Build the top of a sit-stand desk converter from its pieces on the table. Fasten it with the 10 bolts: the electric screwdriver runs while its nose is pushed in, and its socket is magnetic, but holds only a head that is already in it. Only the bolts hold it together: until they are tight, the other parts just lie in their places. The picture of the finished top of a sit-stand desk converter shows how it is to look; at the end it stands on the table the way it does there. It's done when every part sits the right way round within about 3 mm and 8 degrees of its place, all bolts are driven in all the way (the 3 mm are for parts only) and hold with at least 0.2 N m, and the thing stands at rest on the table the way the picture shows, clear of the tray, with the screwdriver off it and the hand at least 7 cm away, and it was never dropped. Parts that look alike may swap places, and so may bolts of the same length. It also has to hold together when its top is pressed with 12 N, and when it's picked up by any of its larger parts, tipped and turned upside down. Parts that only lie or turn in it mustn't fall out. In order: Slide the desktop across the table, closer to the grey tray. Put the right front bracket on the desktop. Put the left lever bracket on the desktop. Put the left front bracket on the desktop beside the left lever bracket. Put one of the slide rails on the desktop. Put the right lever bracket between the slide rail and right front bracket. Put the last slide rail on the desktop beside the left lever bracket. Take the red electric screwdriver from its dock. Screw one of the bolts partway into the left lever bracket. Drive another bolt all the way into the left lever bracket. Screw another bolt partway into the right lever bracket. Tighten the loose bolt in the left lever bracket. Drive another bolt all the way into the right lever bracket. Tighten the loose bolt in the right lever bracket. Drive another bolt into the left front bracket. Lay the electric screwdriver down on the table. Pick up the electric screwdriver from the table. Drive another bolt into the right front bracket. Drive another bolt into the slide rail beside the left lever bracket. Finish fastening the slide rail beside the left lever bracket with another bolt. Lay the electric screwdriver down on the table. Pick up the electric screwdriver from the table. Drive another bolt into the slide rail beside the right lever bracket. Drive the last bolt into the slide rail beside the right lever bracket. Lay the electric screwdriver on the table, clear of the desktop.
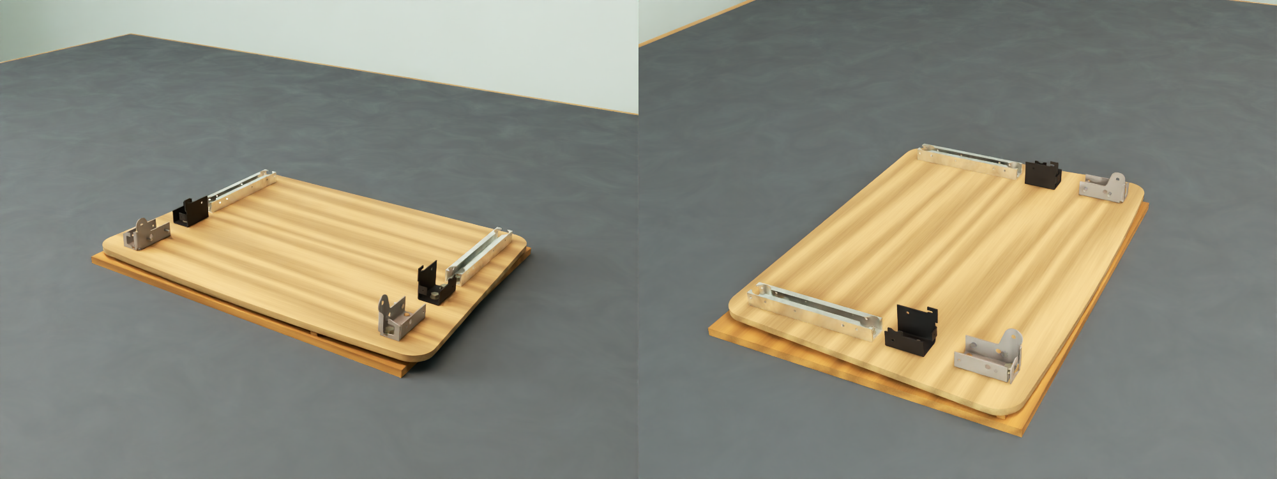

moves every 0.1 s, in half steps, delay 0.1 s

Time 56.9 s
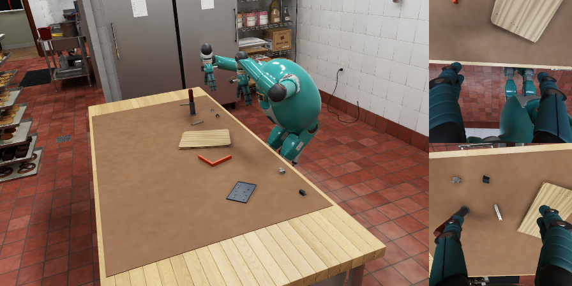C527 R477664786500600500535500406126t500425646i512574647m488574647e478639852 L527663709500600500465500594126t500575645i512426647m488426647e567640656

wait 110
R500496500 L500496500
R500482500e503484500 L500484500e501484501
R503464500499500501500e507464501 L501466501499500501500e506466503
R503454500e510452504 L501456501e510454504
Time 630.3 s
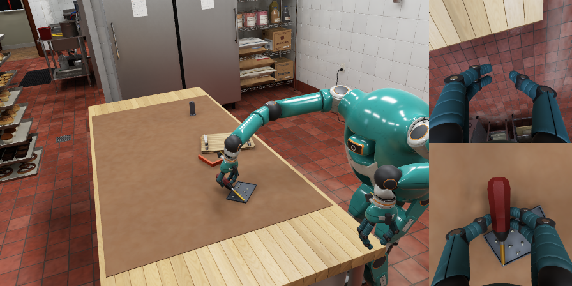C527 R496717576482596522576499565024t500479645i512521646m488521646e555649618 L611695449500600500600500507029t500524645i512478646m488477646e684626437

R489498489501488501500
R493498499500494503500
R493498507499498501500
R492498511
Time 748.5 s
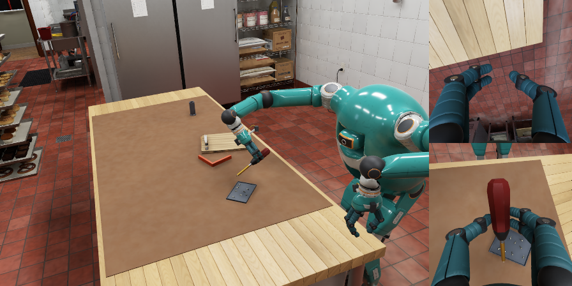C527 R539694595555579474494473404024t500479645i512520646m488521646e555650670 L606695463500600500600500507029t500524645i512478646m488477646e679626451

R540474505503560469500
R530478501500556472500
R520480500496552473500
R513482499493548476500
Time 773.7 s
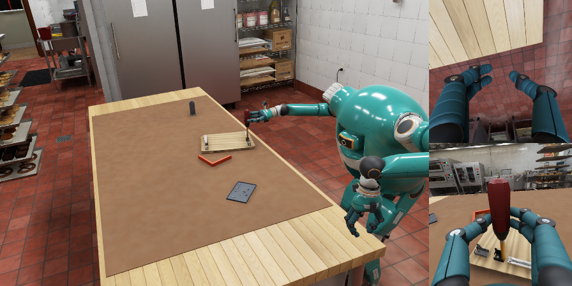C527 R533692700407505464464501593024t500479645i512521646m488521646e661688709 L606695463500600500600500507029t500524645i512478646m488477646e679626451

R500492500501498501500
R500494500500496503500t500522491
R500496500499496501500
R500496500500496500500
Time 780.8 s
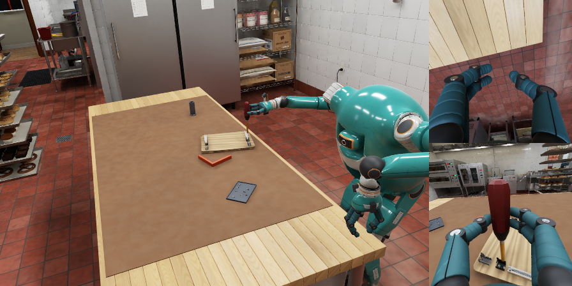C527 R533679700408505461461501592024t500479645i512521646m488521646e660679715 L606695463500600500600500507029t500524645i512478646m488477646e679626451

R500494500
Rm500482494
hold
hold
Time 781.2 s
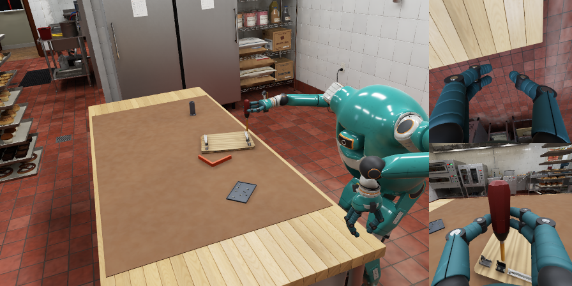C527 R532677700408505461461501592024t500479645i512521646m488521646e660678715 L606695463500600500600500507029t500524645i512478646m488477646e679626451

hold
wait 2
B500504500
B500510500
B500514500
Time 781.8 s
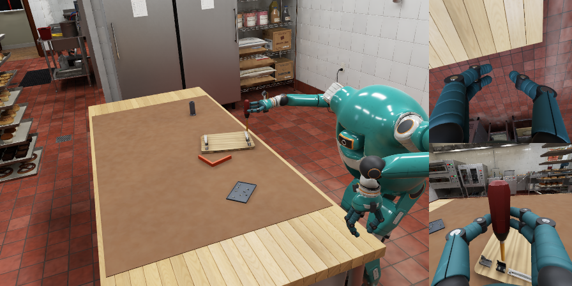C527 R533677699408505461461501592024t500479645i512521646m488521646e661678713 L607695462500600500600500507029t500524645i512478646m488477646e680626449

B500512500
hold
hold
hold
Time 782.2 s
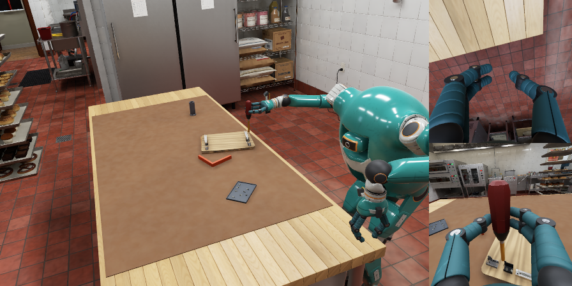C527 R534677695408505461461501592024t500479645i512521646m488521646e662678710 L608695458500600500600500507029t500524645i512478646m488477646e681626446

hold
hold
hold
hold
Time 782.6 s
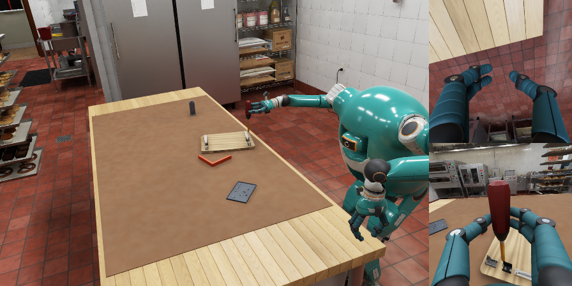C527 R534677696408505461461501592024t500479645i512521646m488521646e662678710 L608695458500600500600500507029t500524645i512478646m488477646e681626446

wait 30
Rt500522490
hold
hold
hold
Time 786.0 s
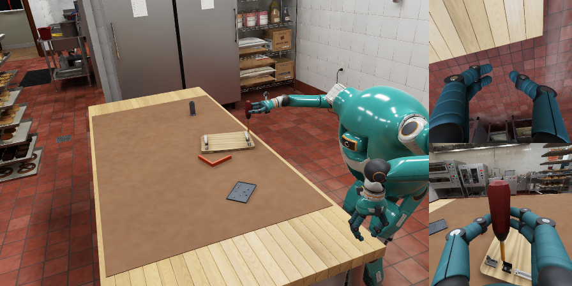C527 R534677696408505461461501592024t500479645i512521646m488521646e662678710 L608695458500600500600500507029t500524645i512478646m488477646e681626446

hold
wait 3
R500498489500496500500
R497498469501492499500
R493498442501484499500
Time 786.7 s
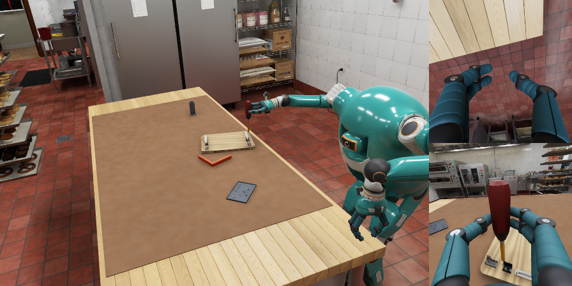C527 R534677694409505459459501591024t500479645i512521646m488521646e661678711 L608695458500600500600500507029t500524645i512478646m488477646e681626446

R488500421503478497500
R488500407503474497500
R488498401503472497500e456486516
R487498400503472497500
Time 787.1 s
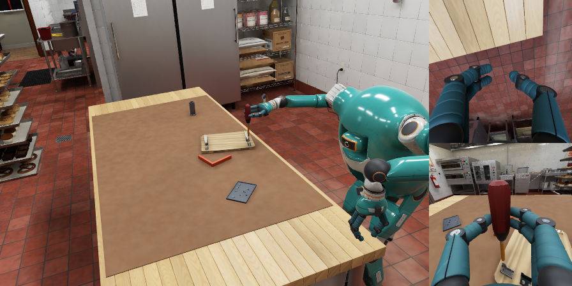C527 R532677676417508444444500583024t500479645i512521646m488521646e653676713 L608695458500600500600500507029t500524645i512478646m488477646e681626446

R485498398503472497500
R485498398503472497500
R487498400503472497500e431480510
R488498398506472497500
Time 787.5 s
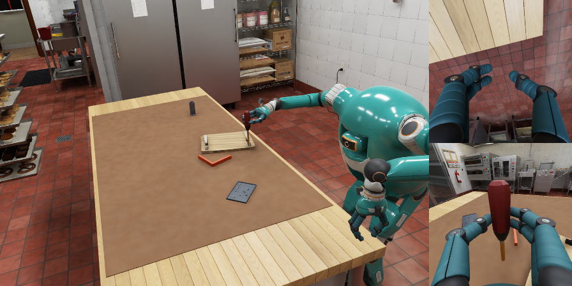C527 R529677653431511428428500569024t500479645i512521646m488521646e639673716 L608695458500600500600500507029t500524645i512478646m488477646e681626446

R487498400506472497500
R485500398503472497500
R485500398503472497500t500522491
R488500398504472496500
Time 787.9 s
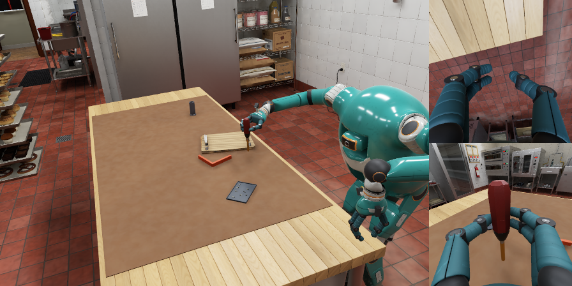C527 R526677630449514415415500552024t500479645i512521646m488521646e620670715 L608695458500600500600500507029t500524645i512478646m488477646e681626446

R490500400504472496500e405482476
R500500401507472496500
R514500409513472496500
R526498419517472494500
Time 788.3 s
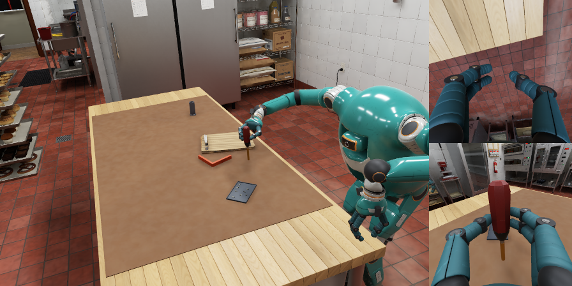C527 R526678608468520407405500533024t500479645i512521646m488521646e600665709 L608695458500600500600500507029t500524645i512478646m488477646e681626446

R535502431520472494500
R539504438523472494500
R539504443524472496500
R539504449524474498500
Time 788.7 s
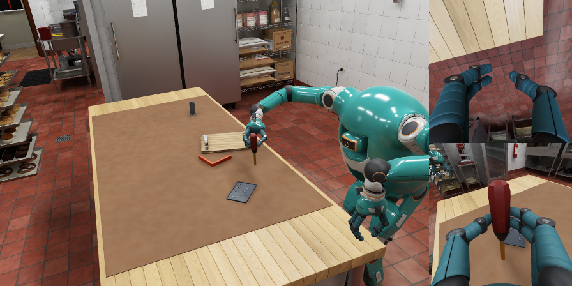C527 R534679593489536407401501512024t500479645i512521646m488521646e587656703 L608695458500600500600500507029t500524645i512478646m488477646e681626446

R537508452523474500500
R534510455523472500500
R531508457524472501500
R530508462525472503500
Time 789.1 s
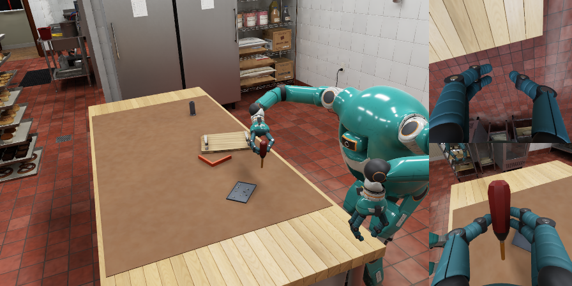C527 R542682582508552415400501491024t500479645i512521646m488521646e576655694 L608695458500600500600500507029t500524645i512478646m488477646e681626446

R527512465524472504500
R524514467523470506500
R520514469524470507500
R517516472524470507500
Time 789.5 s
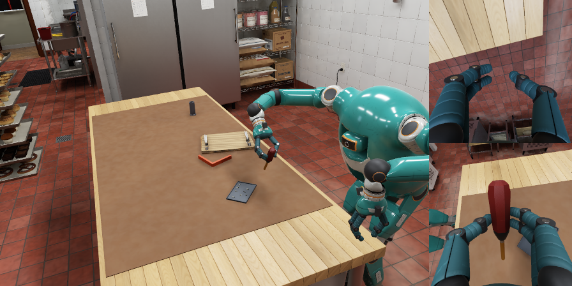C527 R548685575523567429405501470024t500479645i512521646m488521646e566657681 L608695458500600500600500507029t500524645i512478646m488477646e681626446

R511518474524470510500e459494434
R504520476524468513500
R497520477524468513500
R491522477523468514500
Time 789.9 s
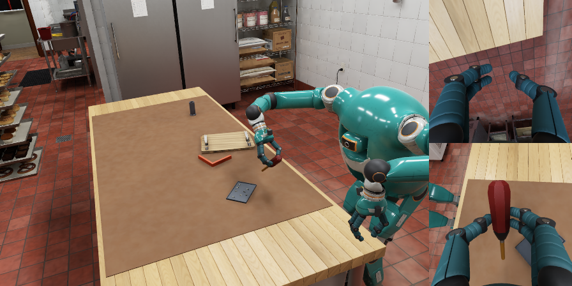C527 R550690570532580450414502448024t500479645i512521646m488521646e558656666 L608695458500600500600500507029t500524645i512478646m488477646e681626446

R484526476523468517500
R476528473524466518500
R469528472523466520500
R465536470518468521500
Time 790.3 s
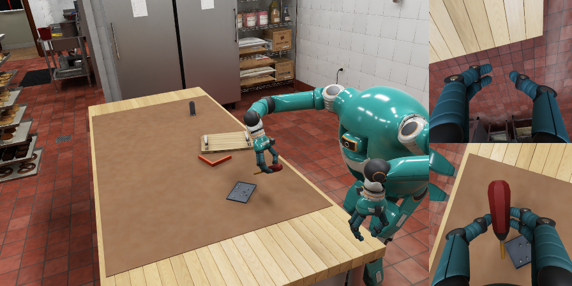C527 R546697565531591473430503429024t500479645i512521646m488521646e552655648 L608695458500600500600500507029t500524645i512478646m488477646e681626446

R465550473516470521500
R473558479513478515500
R486560489506490508500e503514475
R497552497
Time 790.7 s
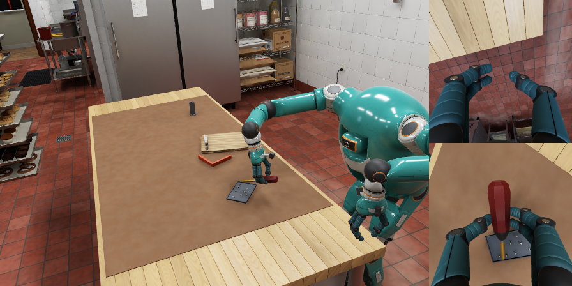C527 R539708560524597489444504417024t500479645i512521646m488521646e552657636 L608695458500600500600500507029t500524645i512478646m488477646e681626446

R500536500
R500520500
R500506500
hold
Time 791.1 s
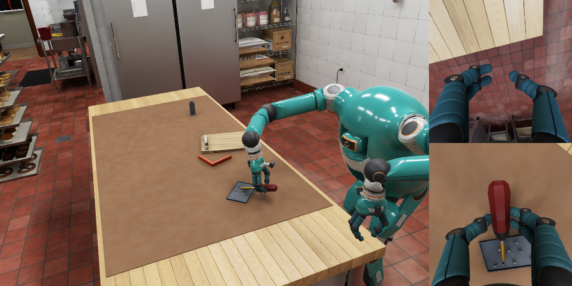C527 R539715560523597489444503417024t500479645i512521646m488521646e553659637 L608695458500600500600500507029t500524645i512478646m488477646e681626446

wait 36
Rm500482493
hold
hold
hold
hold
hold
hold
hold
hold
Ri500482493
hold
hold
hold
hold
hold
hold
hold
hold
hold
hold
hold
hold
hold
hold
hold
hold
hold
hold
hold
hold
hold
hold
hold
hold
hold
hold
R499488499
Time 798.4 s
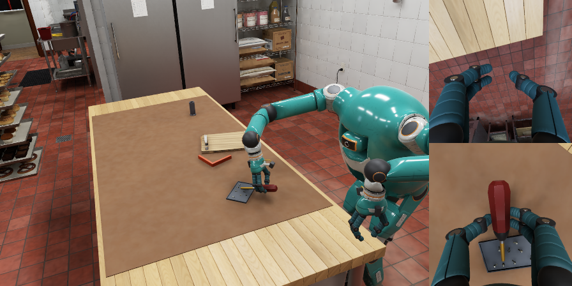C527 R539715560523597489444503417024t500479645i512521646m488521646e552659637 L608695458500600500600500507029t500524645i512478646m488477646e681626446

R496476496
R486476486500510500500
R479488476500518500500
R480496475500518500500
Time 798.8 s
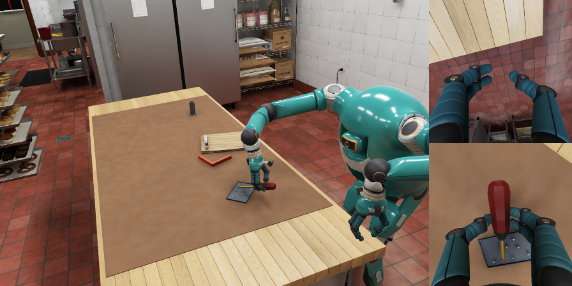C527 R536712557522597487439503421024t500479645i512521646m488521646e552657634 L608695458500600500600500507029t500524645i512478646m488477646e681626446

R486498480500514500500
R490498490
hold
hold
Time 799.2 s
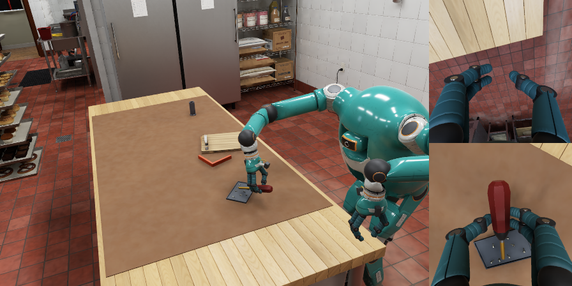C527 R534711554521597486434503425024t500479645i512521646m488521646e552657631 L608695458500600500600500507029t500524645i512478646m488477646e681626446

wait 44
R501500501
R503502506
R503502511
R503502514
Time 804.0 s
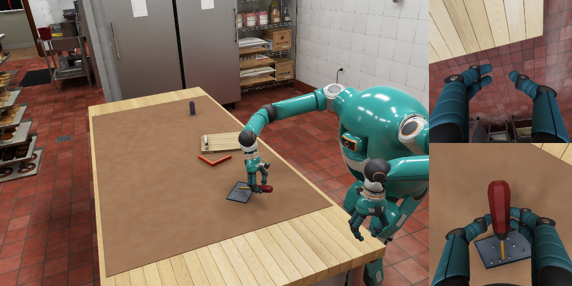C527 R534712555521597486434503425024t500479645i512521646m488521646e552658632 L608695458500600500600500507029t500524645i512478646m488477646e681626446

R501506516
R499510513
R494510511
R492506511
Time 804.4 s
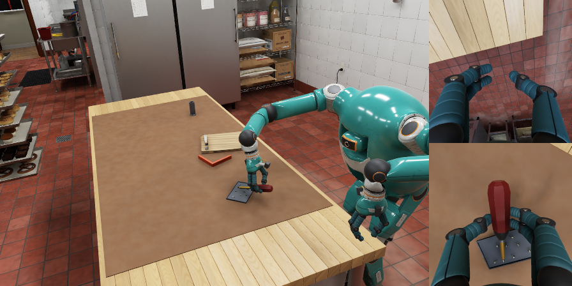C527 R534714558521597486434503425024t500479645i512521646m488521646e552659635 L608695458500600500600500507029t500524645i512478646m488477646e681626446

R492500509
R492498506
R494498503
hold
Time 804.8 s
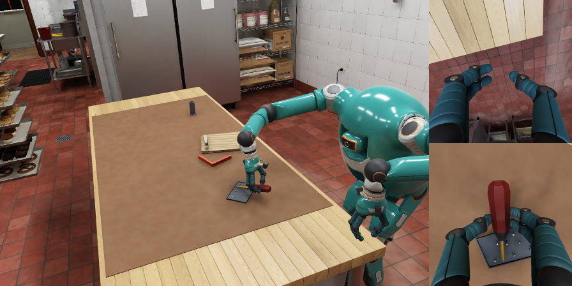C527 R532715560521597486434503425024t500479645i512521646m488521646e552659636 L608695458500600500600500507029t500524645i512478646m488477646e681626446

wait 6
R499498501
hold
R496498501
R496498501
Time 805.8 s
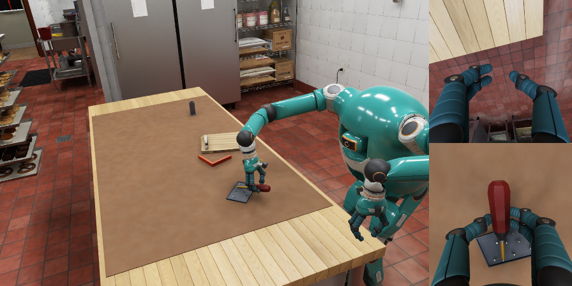C527 R532714560521597486434503425024t500479645i512521646m488521646e552659636 L608695458500600500600500507029t500524645i512478646m488477646e681626446

hold
R497498503
hold
R497498503
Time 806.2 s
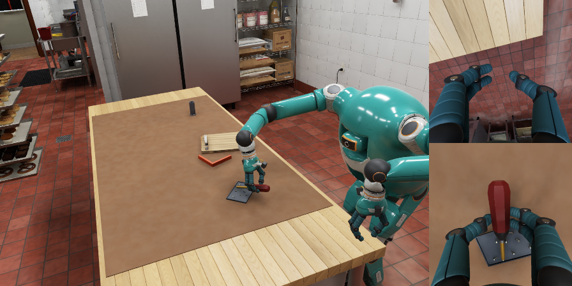C527 R531714561521597486434503425024t500479645i512521646m488521646e552659636 L608695458500600500600500507029t500524645i512478646m488477646e681626446

hold
R499498501
R497498503
hold
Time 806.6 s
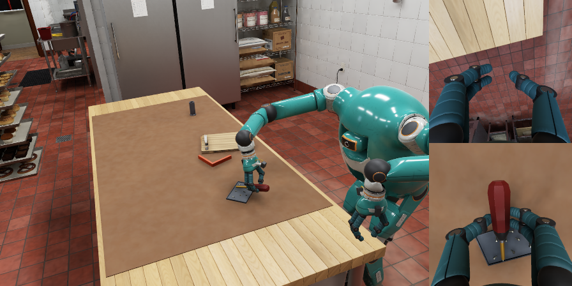C527 R531714561521597486434503425024t500479645i512521646m488521646e552659636 L608695458500600500600500507029t500524645i512478646m488477646e681626446

R496500501
R494500503
R500498500
R501498501m500483494
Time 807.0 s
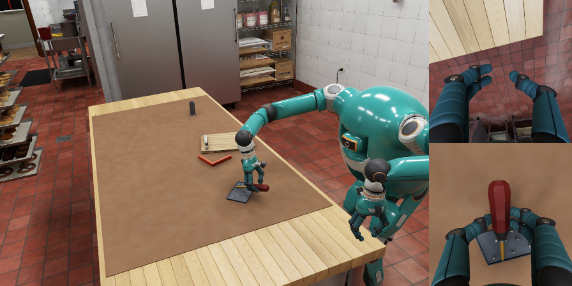C527 R531714561521597486434503425024t500479645i512521646m488521646e552659636 L608695458500600500600500507029t500524645i512478646m488477646e681626446

hold
hold
hold
hold
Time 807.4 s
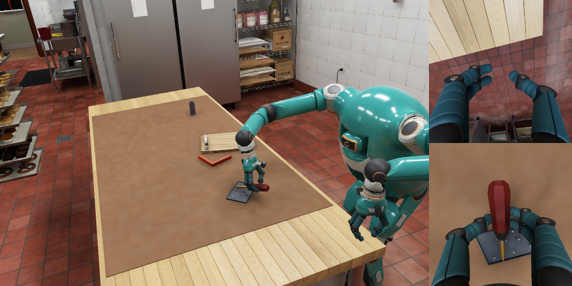C527 R531714561521597486434503425024t500479645i512521646m488521646e552659636 L608695458500600500600500507029t500524645i512478646m488477646e681626446

hold
hold
hold
R500500500
